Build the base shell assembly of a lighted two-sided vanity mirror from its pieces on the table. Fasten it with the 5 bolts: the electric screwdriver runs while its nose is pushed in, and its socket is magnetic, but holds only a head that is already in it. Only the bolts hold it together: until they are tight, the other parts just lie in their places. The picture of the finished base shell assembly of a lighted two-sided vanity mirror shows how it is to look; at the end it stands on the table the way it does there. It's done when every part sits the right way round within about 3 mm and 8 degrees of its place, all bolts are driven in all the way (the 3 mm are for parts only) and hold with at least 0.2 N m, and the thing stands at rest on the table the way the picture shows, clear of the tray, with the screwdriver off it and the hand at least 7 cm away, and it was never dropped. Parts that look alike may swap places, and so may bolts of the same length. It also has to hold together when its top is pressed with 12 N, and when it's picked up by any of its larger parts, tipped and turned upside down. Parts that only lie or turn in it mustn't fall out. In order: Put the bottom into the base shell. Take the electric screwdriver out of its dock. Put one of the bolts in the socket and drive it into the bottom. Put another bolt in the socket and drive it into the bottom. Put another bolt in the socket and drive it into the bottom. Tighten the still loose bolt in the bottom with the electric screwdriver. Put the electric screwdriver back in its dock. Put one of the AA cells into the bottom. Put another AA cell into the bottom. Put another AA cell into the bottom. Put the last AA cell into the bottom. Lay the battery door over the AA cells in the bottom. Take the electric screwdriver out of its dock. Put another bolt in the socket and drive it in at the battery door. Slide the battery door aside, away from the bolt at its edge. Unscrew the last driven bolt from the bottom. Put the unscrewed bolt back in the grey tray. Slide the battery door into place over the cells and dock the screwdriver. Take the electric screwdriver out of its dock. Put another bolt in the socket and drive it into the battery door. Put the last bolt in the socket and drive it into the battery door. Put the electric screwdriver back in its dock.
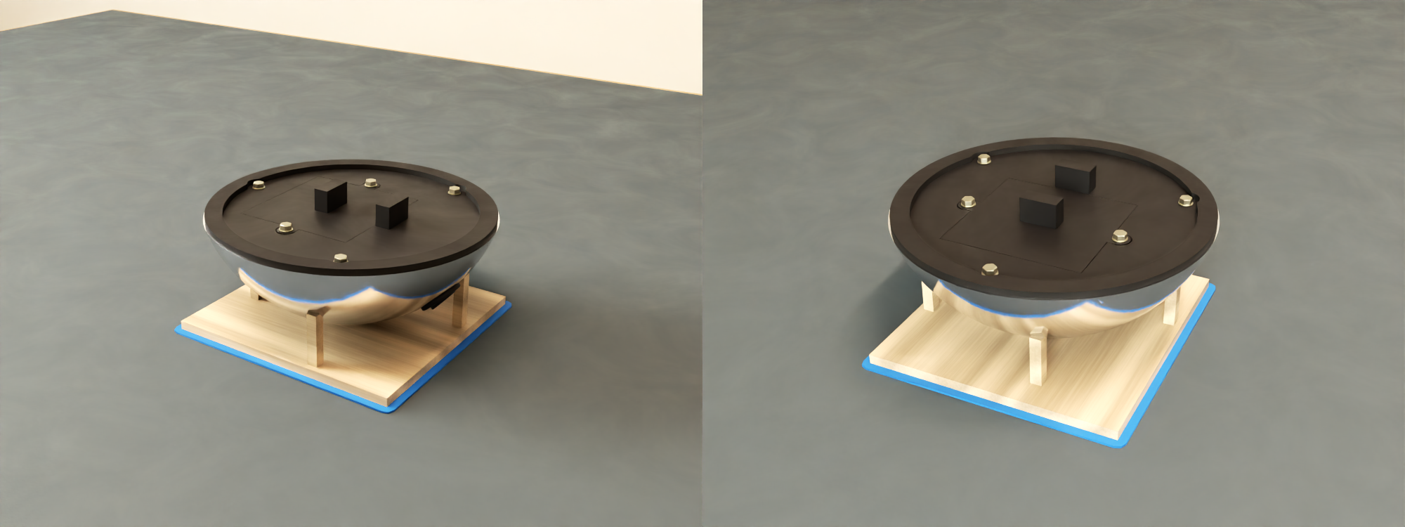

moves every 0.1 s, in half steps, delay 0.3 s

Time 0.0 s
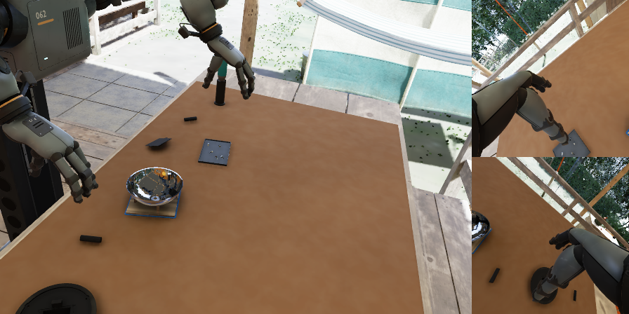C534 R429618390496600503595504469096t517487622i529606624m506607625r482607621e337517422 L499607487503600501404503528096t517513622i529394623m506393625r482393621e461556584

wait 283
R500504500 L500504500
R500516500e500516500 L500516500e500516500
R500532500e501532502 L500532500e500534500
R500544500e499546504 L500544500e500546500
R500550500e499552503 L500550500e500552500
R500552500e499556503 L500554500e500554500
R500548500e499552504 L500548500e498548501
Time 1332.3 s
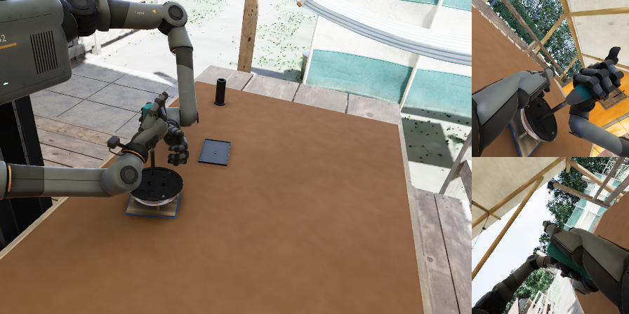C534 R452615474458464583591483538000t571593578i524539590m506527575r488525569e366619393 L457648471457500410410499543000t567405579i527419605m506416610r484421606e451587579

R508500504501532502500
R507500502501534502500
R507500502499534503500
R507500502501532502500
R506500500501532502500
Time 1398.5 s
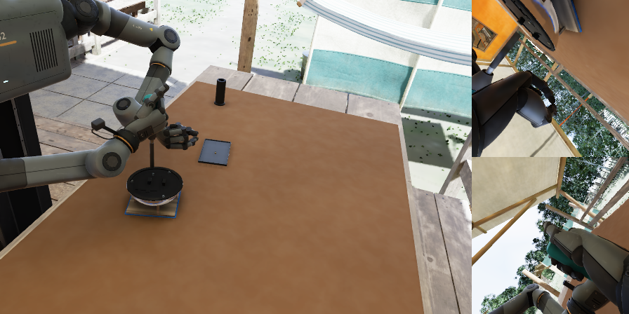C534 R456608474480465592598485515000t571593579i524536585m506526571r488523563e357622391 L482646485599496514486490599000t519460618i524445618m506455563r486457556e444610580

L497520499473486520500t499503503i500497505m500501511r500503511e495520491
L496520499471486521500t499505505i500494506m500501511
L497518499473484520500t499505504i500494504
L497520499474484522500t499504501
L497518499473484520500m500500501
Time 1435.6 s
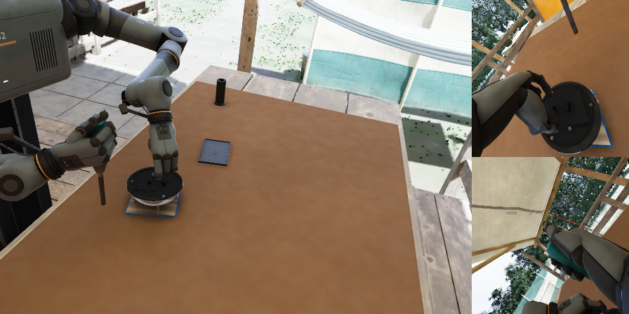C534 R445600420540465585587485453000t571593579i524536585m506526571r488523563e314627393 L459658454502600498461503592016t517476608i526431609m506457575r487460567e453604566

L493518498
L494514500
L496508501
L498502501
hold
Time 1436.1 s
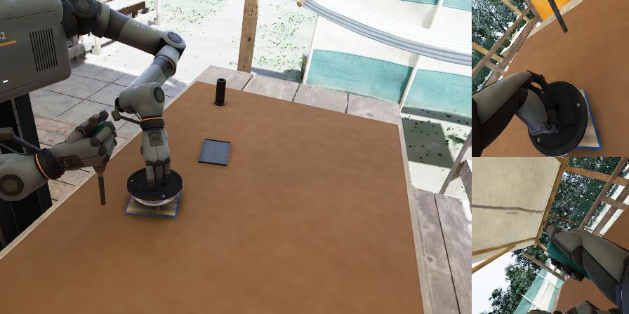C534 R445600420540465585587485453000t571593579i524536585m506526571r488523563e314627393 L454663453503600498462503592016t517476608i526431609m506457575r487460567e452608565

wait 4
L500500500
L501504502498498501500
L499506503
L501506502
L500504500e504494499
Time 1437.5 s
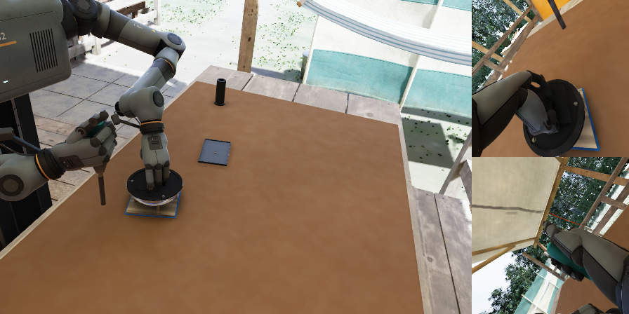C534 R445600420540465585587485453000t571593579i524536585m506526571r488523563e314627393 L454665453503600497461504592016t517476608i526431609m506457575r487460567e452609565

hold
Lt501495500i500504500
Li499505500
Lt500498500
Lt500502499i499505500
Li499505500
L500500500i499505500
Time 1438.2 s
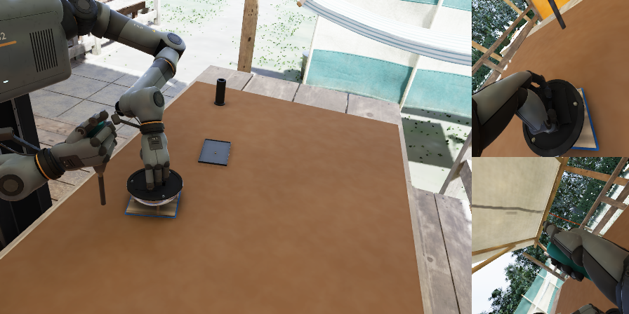C534 R445600420540465585587485453000t571593579i524536585m506526571r488523563e314627393 L454666453502600497461503592012t517474608i526434609m506457575r487460567e452609565

Li499505500
Li499505500
Li499505500
Li499505500
Lt501498500i500502499
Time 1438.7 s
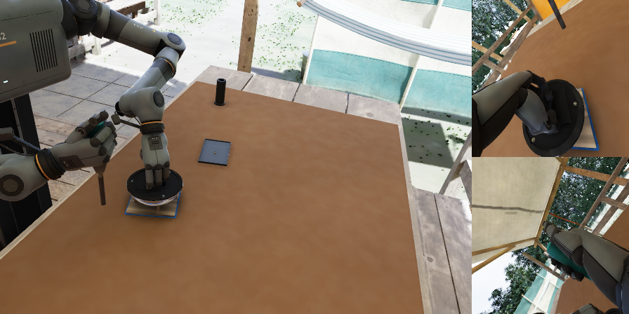C534 R445600420540465585587485453000t571593579i524536585m506526571r488523563e314627393 L454666453502600497461503592011t517476607i525441609m506457575r487460567e452609565

Lt501494499i500505496m500500498r500499498
Lt501489497i499509493m500500497r500500497
Lt501489496i499510493
Li499512493m500500497r500500497
Li499512492m500500497r500500497
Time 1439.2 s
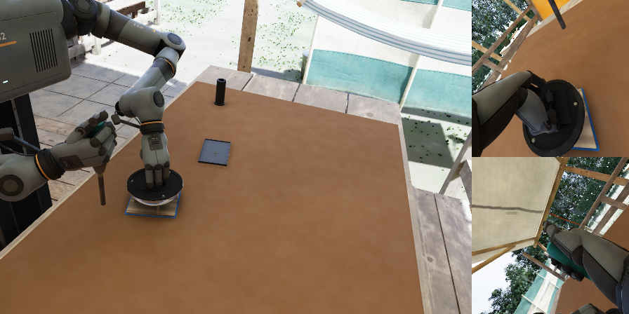C534 R445600420540465585587485453000t571593579i524536585m506526571r488523563e314627393 L454666453502600497461503592007t517475607i525445609m506457575r487460566e452609565

Lm500500497r500500497
Lm500500497r500500497
Lm500500497
Li499512492m500500497r500499497
Lm500500497
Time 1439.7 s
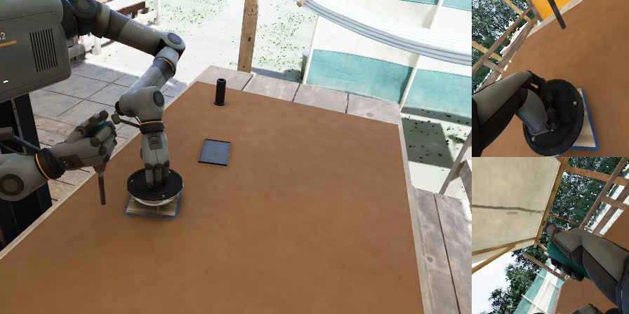C534 R445600420540465585587485453000t571593579i524536585m506526571r488523563e314627393 L454665453502600497461504592005t517472608i525443610m506456569r487460561e452609565

Lm500500497
L499500498500502500500m500499498r500499499
L499500498500504500500
L497500499500506500500m500499499r500499499
L495500498502508499500r500499499
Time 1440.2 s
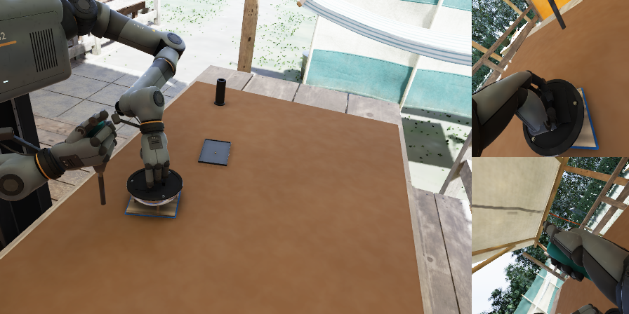C534 R445600420540465585587485453000t571593579i524536585m506526571r488523563e314627393 L454665453502600497461504592005t517472608i525443610m506456565r487459558e452609565

hold
L496500499500502500500
R498498501 Li499512493
hold
hold
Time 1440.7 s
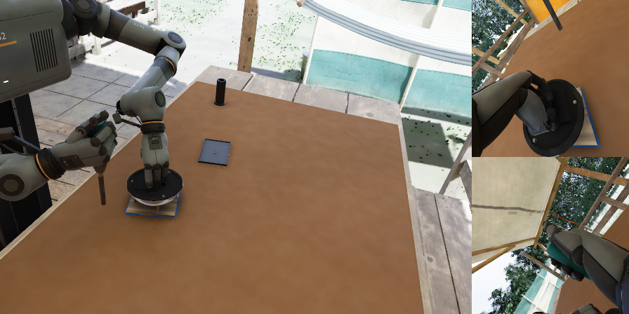C534 R445600420540465585587485453000t571593579i524536585m506526571r488523563e314627393 L454665453502600497465503594006t517472608i525443610m506455563r486457556e452608566

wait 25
Lt501492495
hold
Li499511493
hold
hold
L497500497i499512493
L495500498t502487493i499517489
Lt502484491i499519487
L492500496t502482490i498522485
L490500497t502480489i498523485
hold
Lt503480489
hold
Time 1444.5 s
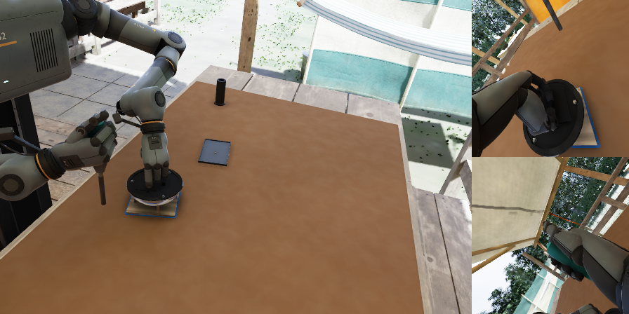C534 R445600420540465585587485453000t571593579i524536585m506526571r488523563e314627393 L454665453503600497465504594005t517471608i525443610m506455563r486457556e452608566

hold
L493502498
hold
Lt505480489
hold
hold
L491502499
L489502498
L487502498i498523483
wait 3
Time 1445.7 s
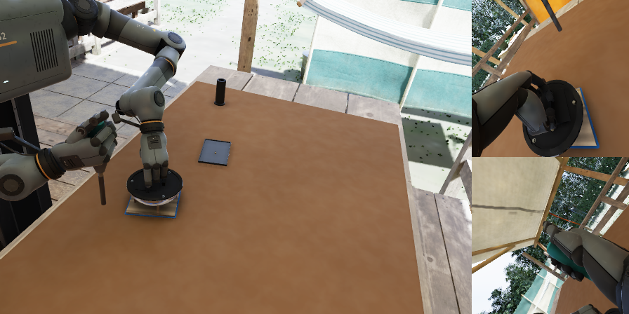C534 R445600420540465585587485453000t571593579i524536585m506526571r488523563e314627393 L453665453503600497465504594005t515471608i525444611m506455563r486457556e452608566

hold
hold
hold
Lt506481489
hold
hold
hold
Lt507480489
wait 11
L493502498501498502500
hold
L497502499502496499500t507480489i498522484
L499502498i498523483
L502502499503496501500
L504502499501496502500t508480488
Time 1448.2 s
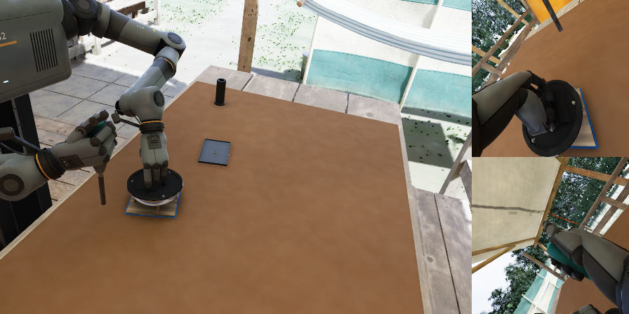C534 R445600420540465585587485453000t571593579i524536585m506526571r488523563e314627393 L453665453502600496464504593005t515471608i525444611m506455563r486457556e452608566

L506502500500496500500
hold
hold
hold
hold
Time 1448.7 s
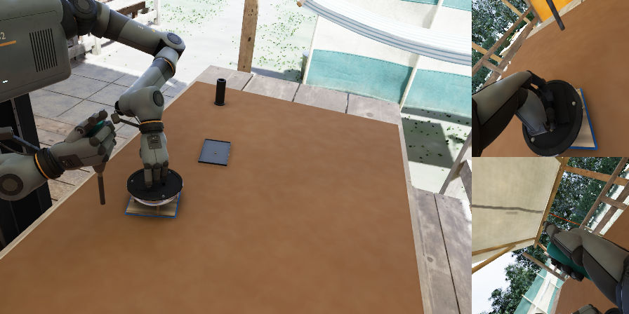C534 R445599420540465585587484453000t571593579i524536585m506526571r488523563e313627393 L453665453502600496462504592005t515471608i525444611m506455563r486457556e451609566

hold
hold
hold
hold
hold
hold
hold
Lt509480488
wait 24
L504502499502500499500
L497502499502506499500t509480488
L493502498502510499500
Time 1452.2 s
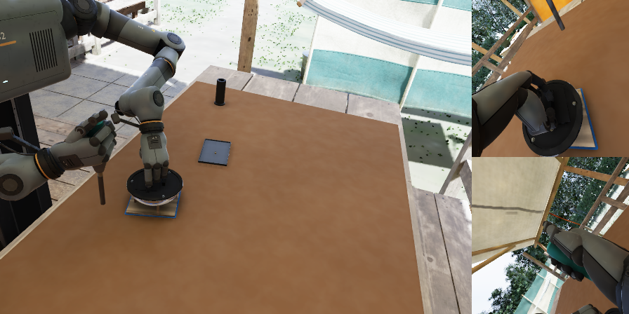C534 R445599420540465585587485453000t571593579i524536585m506526571r488523563e314627393 L453665453502600496462504592005t516471608i525444611m506455563r486457556e451609566

L489502498502512499500
L484502497503512501500
R496498499 L480502497501510502500
L477502495501508502500
L475500496503506501500
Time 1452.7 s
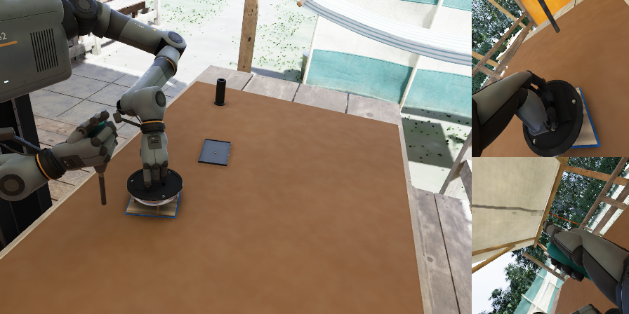C534 R445600420540465585587485453000t571593579i524536585m506526571r488523563e314627393 L453665453503600496470504595005t517471608i525443611m506455563r486457556e452608566

L473500495503506501500
R495496498 L469502496501508502500t502480489
L468502494
hold
L488494491499502498500t506478489i499512492
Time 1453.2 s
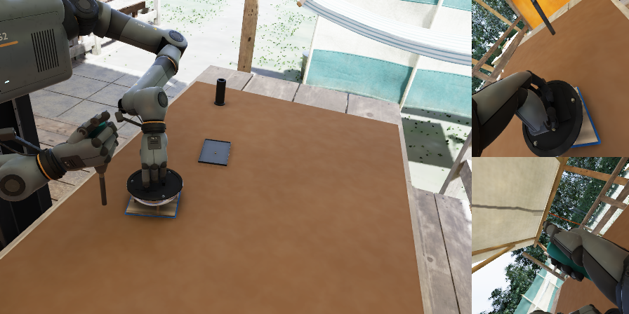C534 R446600420540465585587485453000t571593579i524536585m506526571r488523563e314627393 L453665453502600497475504597005t517471608i525443611m506455563r486457556e452606566

Lt507479491i499509495
L502502499500500500500
R501498504 L501502504t507485493
R500496506 L500500506t507489496i500504497
Lt506494498i500501499m500500501r500500501
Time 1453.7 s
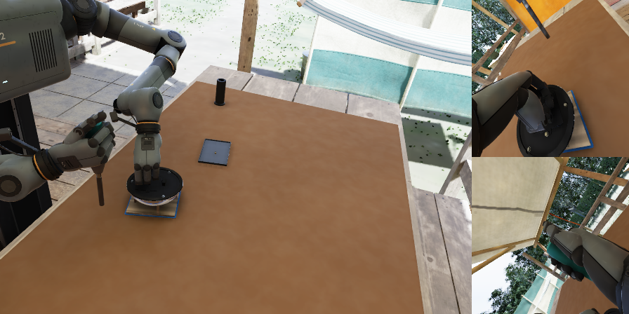C534 R444600419540465585587485452000t571593579i524536585m506526571r488523563e313627393 L449666452502600497478504597000t513459604i524459603m506455563r486457556e452607565

Lt505498500i500498502m500500503r500501503
Lt505501500i500497502m500501504r500501504
Lt505500500i500498502m500501504r500501503
R500498500 Li500499501r500501502
L500500500t505497499i500501500m500500502
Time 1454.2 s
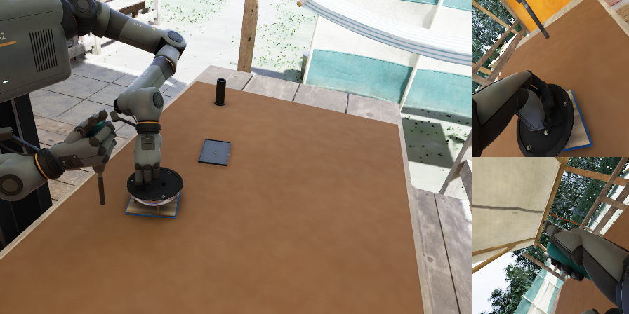C534 R445599420540465585587485453000t571593579i524536585m506526571r488523563e313627393 L449666453502600496478504597000t513457605i524456605m506455565r487458558e452607565

Lt505498499m500500501r500500501
R498498501 Lr500500501
Li500501500
Li500501500
Li500501500
Li500500499
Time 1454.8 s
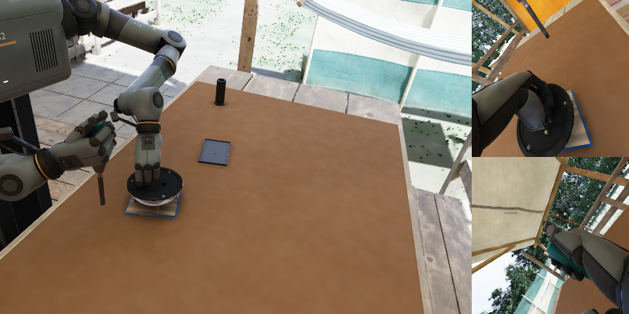C534 R445599420540465585587485453000t571593579i524536585m506526571r488523563e313627393 L449666453502600496477504597000t513458605i524456605m506456569r487459561e452607565

hold
hold
Lt505497499i500501500
hold
hold
Lt505499499i500500501
Lt505499500
hold
Lt505498499i500500499
Lt505499499i500499500
Lm500500501
Lt505498499i500501500
hold
hold
Lm500500499
hold
hold
hold
Lt505498499
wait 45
L500498500t505499499i500499500m500500501
L500492500t504504501i501493502m500500502r500500502
L500486500t503511502i501484503m500500504r500501504
L500478500t502515502i502480503m500500505r500501505
L500474500t502512502i501485502
L500472500
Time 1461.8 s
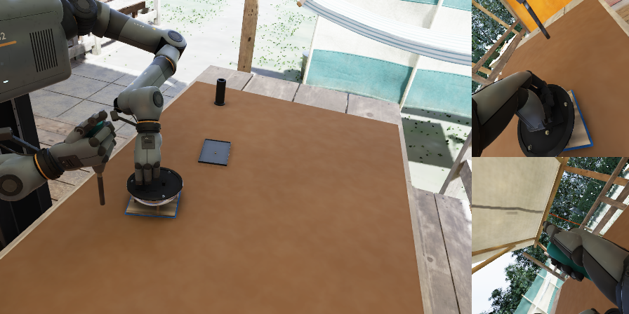C534 R445599420540465585587485453000t571593579i524536585m506526571r488523563e313627393 L449665453502600496477504597000t514460606i524452606m506456570r487459563e452607565

L500476500t501503500
L498486501
hold
hold
hold
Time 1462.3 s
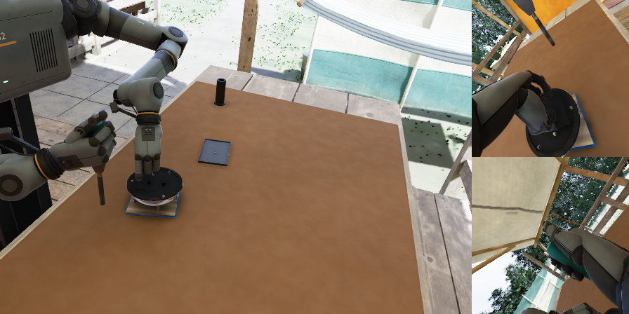C534 R445599420540465585587485453000t571593579i524536585m506526571r488523563e313627393 L449658453502600496477504597012t517474608i526434609m506456575r487460567e453604566

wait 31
L501498502t500499500
L506494504496496501500
L509488507493490505500i500502500
L518484515489484506500t501498500i500503499
R501498502 L530484523487480505500t501493498i499507497m500500497r500500497
L539488533483476506500t502487495i499512494
L546492539481472507500t502484493i499514492m500500497r500500497
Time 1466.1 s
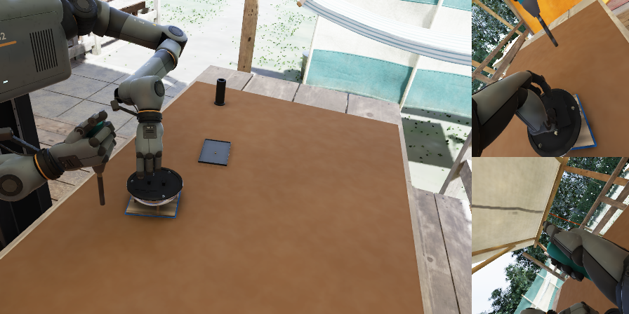C534 R445599419540465585587485453000t571593579i524536585m506526571r488523563e313627393 L450657453500600494474506596012t517474607i526434609m506456575r487460567e453603568

L546496541483470506500t502486495i499511495m500500497r500500497
L546500541485468505500t501490497i499508498m500500497r500500497
L544504540485466505500t500494499i499506499m500500497r500500497
L540506541485466505500t499508504i501494505m500500505r500500505
L533506539487466505500
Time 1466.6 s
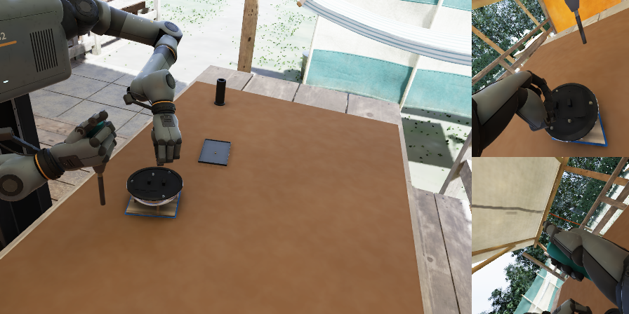C534 R445599420540465585587485453000t571593579i524536585m506526571r488523563e313627393 L460654461498598479452518586000t519460602i525447603m506456571r487460563e446604581

L529508539488466502500t499507503e468520529
L524510536488464502500i500497501
L518512534490464501500
L513514529489464500500
L509514526489464500500
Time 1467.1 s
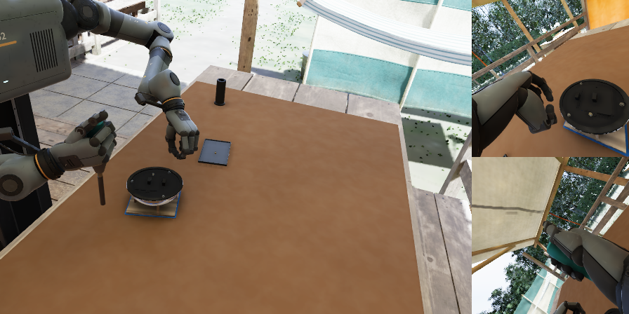C534 R445600420540465585587485453000t571593579i524536585m506526571r488523563e313627393 L470655470503594466427525563000t518466607i525442609m506456574r487460567e437608591

L505516526491464499500
L501516525490464497500
L495518523490462497500
L493518522492464496500e460548489
L490520519492464494500
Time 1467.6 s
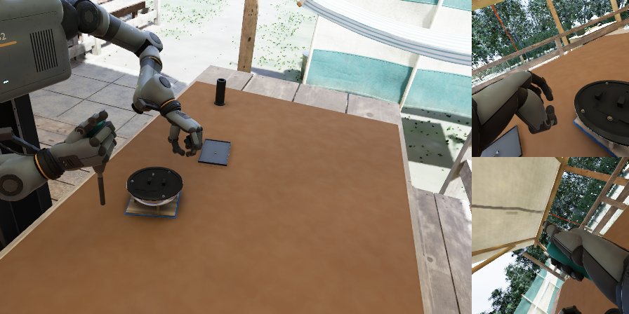C534 R445599420540465585587485453000t571593579i524536585m506526571r488523563e313627393 L475658477515590459410529532001t517467608i525441609m506456575r487460567e426619594

L486522515492464494500
L483522512492464494500e461546474
L483522510494464494500
L483522510493464492500
L480522509493466492500
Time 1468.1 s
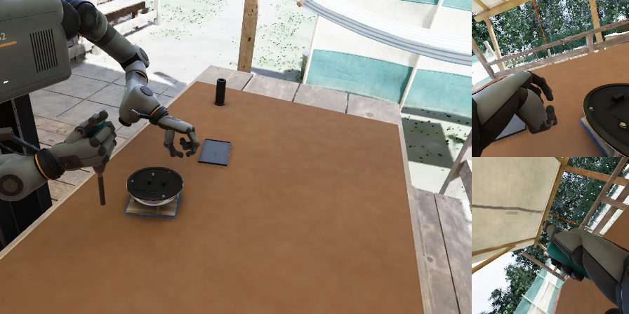C534 R445599420540465585587485453000t571593579i524536585m506526571r488523563e313627393 L474663482532586460406534498001t517467608i525441609m506456575r487460567e414633591

L481520507493470492500
L482520504494472494500
L485518501495476493500e483522470
L487514500496480495500
L492510501496484495500
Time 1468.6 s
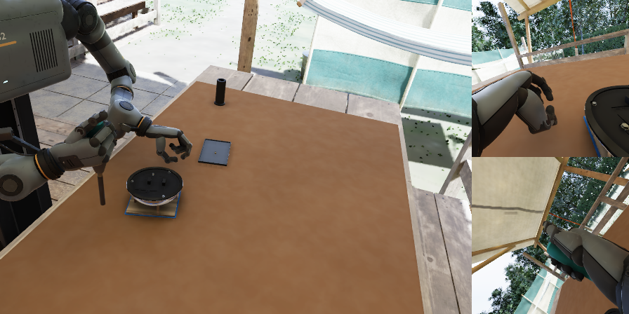C534 R445599420540465585587485453000t571593579i524536585m506526571r488523563e313627393 L470669484550580467414539466001t517467608i525441609m506456575r487460567e404644582

L496508499497490497500
L497504499499494498500
hold
hold
hold
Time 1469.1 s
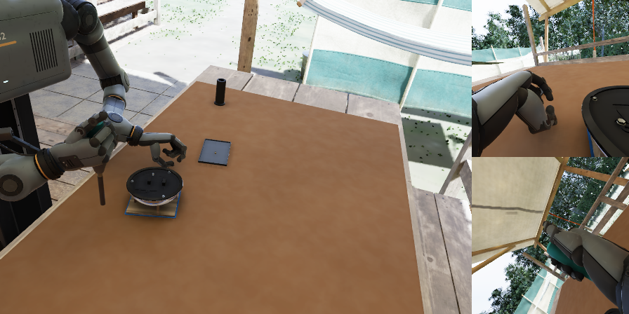C534 R445599420540465585587485453000t571593579i524536585m506526571r488523563e313627393 L468672484559576473424541450001t517467608i525441609m506456575r487460567e400648576

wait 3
R499498504498498501500
R501496510498492501500
R505494520498484501500
R509496537500478500500
R513500555500474500500
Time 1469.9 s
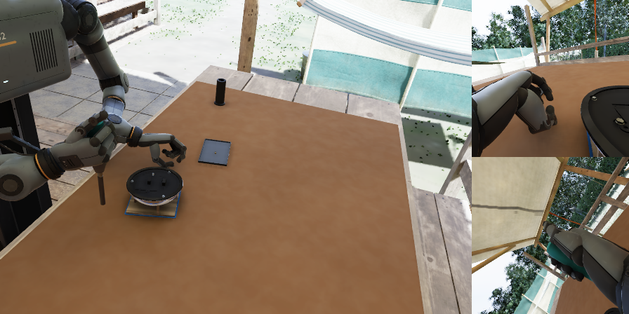C534 R445599420539465585587485454000t571593579i524536585m506526571r488523563e314627392 L468672484559576474425542449001t517467608i525441609m506456575r487460567e400649575

R516504575498470501500
R520506591496466501500
R520510599498464501500
R519512601498464501500
R519516601498464501500
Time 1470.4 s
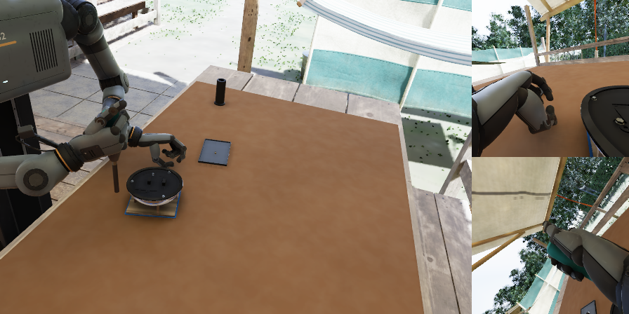C534 R448600438514465592597484479000t571593579i524536585m506526571r488523563e327620385 L468672484559576474425542449001t517467608i525441609m506456575r487460567e400649575

R519516595496464501500
R517516583496468501500
R516516569498472501500
R512516551498478501500
R507514538496482501500
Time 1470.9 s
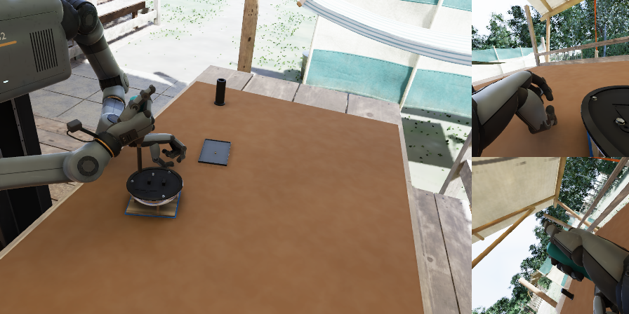C534 R452604465484465592598484511000t571593579i524536585m506526571r488523563e350619387 L468672484559576474425542449001t517467608i525441609m506456575r487460567e400649575

R504512522497486499500
R502510512497490499500
hold
hold
hold
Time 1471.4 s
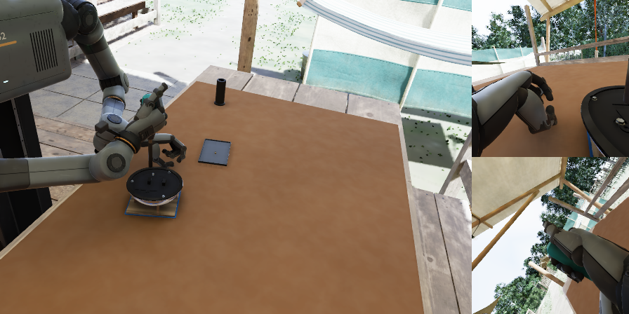C534 R453608474470465588595485526000t571593579i524536585m506526571r488523563e360618390 L468672484559576474425542449001t517467608i525441609m506456575r487460567e400649575

hold
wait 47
R501502502
R503506501
R503510501
R503510503
